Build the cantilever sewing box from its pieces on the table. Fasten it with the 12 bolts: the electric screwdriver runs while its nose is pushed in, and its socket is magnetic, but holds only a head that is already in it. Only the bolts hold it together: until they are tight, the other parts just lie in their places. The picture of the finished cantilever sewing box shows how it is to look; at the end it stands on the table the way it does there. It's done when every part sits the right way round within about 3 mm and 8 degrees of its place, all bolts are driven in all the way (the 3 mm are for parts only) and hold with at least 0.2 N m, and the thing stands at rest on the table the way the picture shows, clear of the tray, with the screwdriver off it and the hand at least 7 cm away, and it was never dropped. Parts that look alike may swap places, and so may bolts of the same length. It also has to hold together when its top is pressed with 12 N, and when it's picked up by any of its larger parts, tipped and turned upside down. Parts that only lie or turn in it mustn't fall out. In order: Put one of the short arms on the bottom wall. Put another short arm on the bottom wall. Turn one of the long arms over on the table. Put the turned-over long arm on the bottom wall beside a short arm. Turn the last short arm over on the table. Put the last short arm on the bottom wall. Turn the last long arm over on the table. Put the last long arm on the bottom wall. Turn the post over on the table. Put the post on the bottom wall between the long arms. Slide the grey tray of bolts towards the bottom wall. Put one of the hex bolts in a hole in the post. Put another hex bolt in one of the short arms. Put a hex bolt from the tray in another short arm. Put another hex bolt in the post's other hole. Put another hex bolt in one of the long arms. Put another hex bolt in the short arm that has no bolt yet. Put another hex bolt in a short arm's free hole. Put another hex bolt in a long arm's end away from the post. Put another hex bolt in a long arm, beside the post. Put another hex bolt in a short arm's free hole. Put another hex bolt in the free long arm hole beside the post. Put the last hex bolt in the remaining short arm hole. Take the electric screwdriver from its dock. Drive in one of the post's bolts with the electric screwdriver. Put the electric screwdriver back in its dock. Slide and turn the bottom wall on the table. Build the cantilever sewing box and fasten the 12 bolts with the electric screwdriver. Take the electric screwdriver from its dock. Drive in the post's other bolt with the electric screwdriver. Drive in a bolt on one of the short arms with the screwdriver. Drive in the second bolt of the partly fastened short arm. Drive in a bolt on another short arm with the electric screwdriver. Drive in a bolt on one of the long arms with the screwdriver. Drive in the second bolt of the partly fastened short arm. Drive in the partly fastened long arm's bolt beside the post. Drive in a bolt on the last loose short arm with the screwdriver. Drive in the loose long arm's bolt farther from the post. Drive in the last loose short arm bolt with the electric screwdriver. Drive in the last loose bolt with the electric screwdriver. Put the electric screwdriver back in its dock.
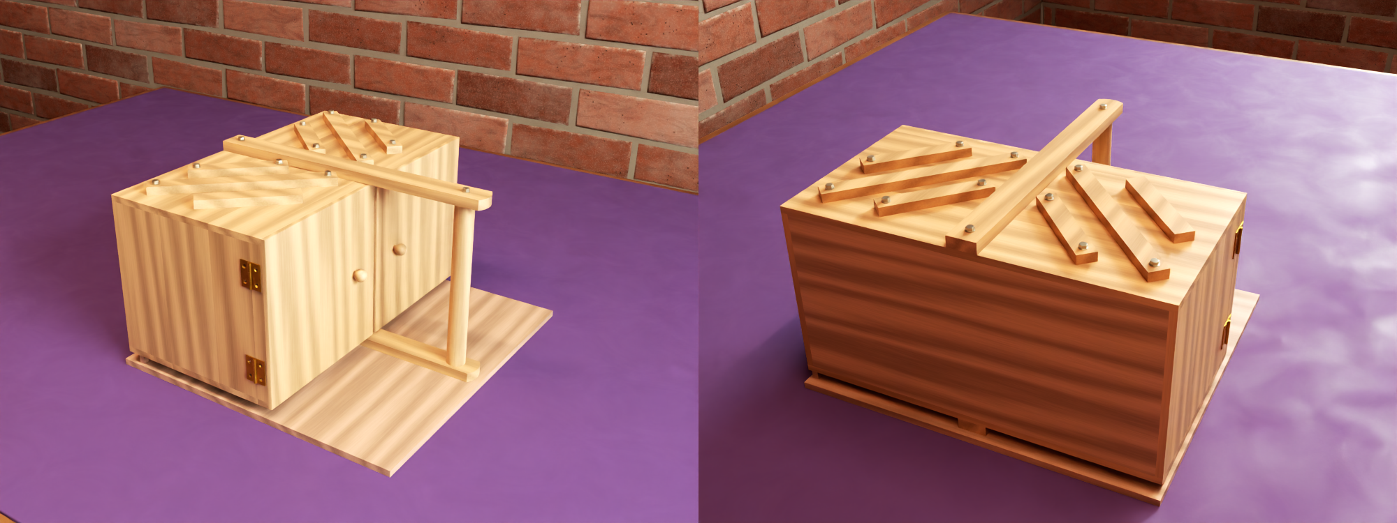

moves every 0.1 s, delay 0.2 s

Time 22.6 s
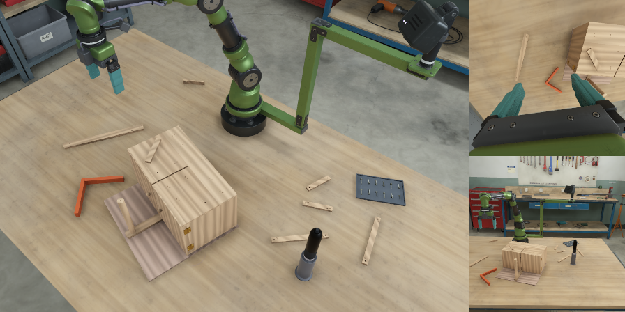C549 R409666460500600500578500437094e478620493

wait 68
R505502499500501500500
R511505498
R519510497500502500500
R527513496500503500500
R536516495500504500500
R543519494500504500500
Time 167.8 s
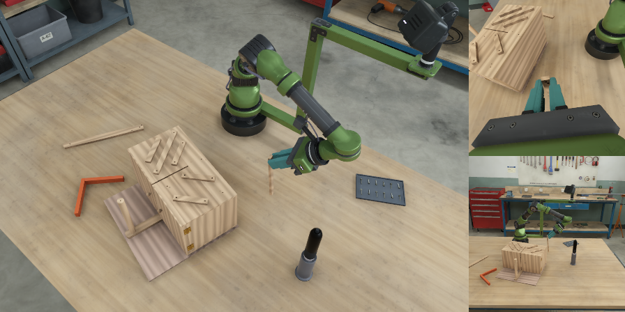C549 R521700419429561535544499590015e511637452

R488517508510500521500
R494519504508500515500
R501521500
R507521497499499499500
R514518494495499491500
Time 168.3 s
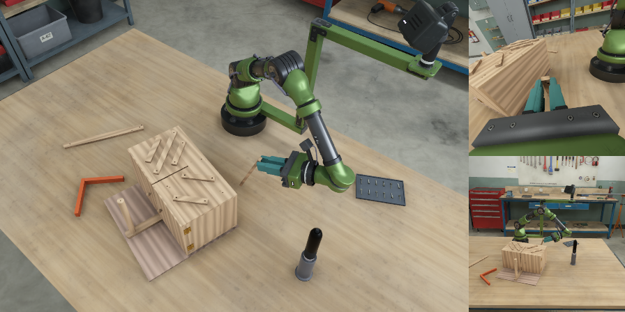C549 R514709424413524543544499590015e529646449

R519516492493500485500
R521517490491501481500
R522518489489501479500e473500492
R522519489489500477500
R523520489489500476500
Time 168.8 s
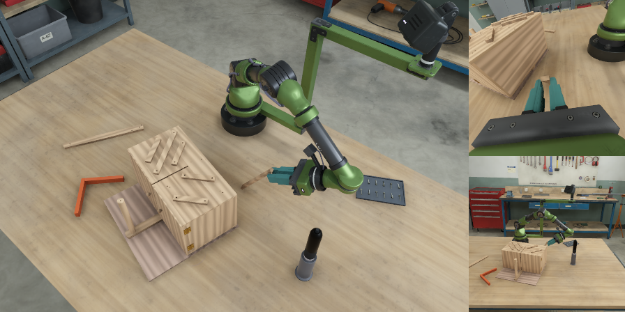C549 R525719419422550538544500590015e521650443

R521522490488500475500
R520523490487501475500
R518524491487501474500e455507495
R516525492487500474500
R513525493487500474500
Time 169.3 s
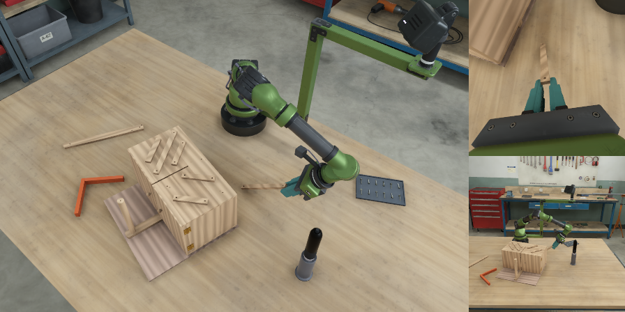C549 R536731414453585523544500590015e502652440

R510525495488500475500e450516501
R508522496490500477500
R505518497491500482500
R503512498494500487500
R502507499496500492500
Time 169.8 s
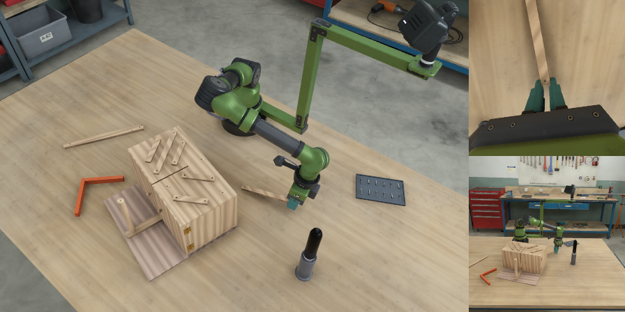C549 R541744411493600503544500590015e479660440

hold
R500501500
hold
hold
R500500500500500500514
R500500500500500500513
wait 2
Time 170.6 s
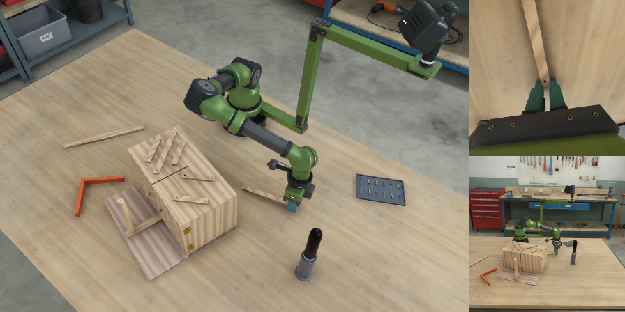C549 R541746411500600500544500590015e475662441

hold
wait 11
R500499501
R500498501
R498494501
R496490502
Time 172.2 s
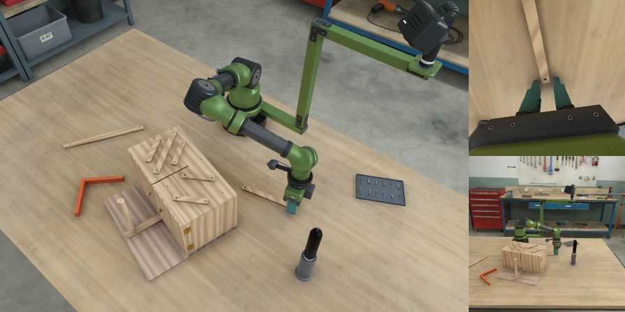C549 R541745411500600500544500590028e475662441

R490486505
R482485508500500500516e482491514
R475485512
R469486515
R468490516
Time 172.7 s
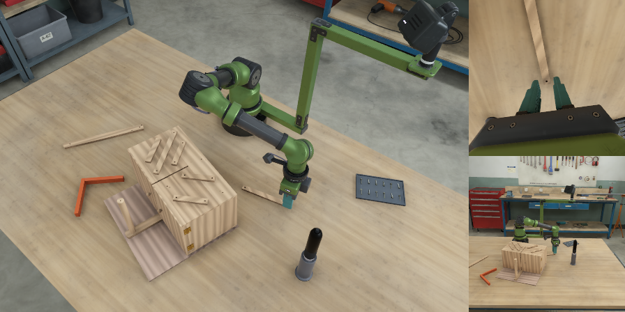C549 R535739414500600500544500590028e468657448

R470494515e476494524
R477498511
R485499507
R493499504
R497500502
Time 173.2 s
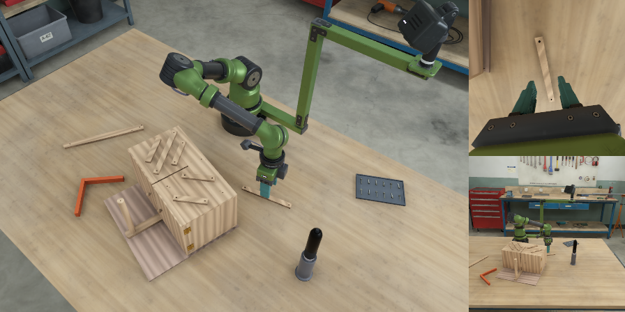C549 R521735421500600500544500590044e457653459

hold
hold
hold
hold
hold
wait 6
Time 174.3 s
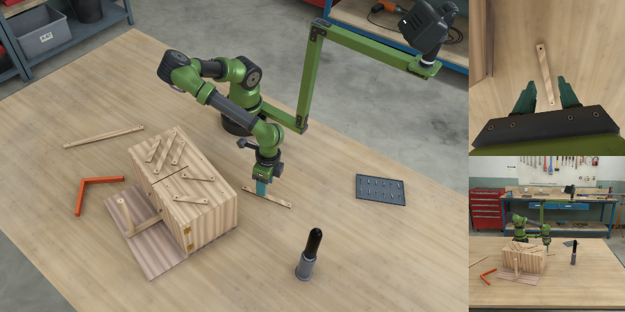C549 R519735422500600500544500590044e456653460

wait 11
R501505499
R503511498500500500483
R504516497
R505519497
R504518498
R501515499
R499510500e497509497
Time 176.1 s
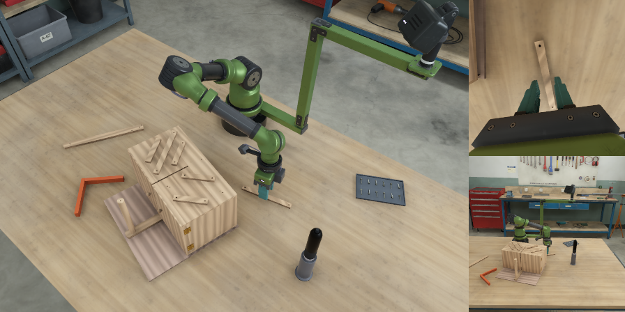C549 R521742420500600500544500590027e458657455

R500506501
R500503500
hold
R500501500500500500473
hold
hold
